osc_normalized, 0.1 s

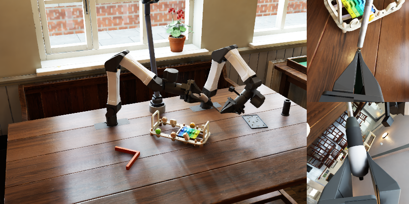R 344 121 217, 59 80 -11, -58 52 63, 34. L 327 250 107, 1 -75 -66, -100 -7 6, 2. Camera 1708 -642 952, -84 30 -44, 34 94 -1

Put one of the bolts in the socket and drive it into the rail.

[0.000, 0.000, 0.000, 0.000, 0.000, 0.000, 0.36, 0.002, -0.002, 0.009, -0.001, -0.006, 0.004, 0.99]
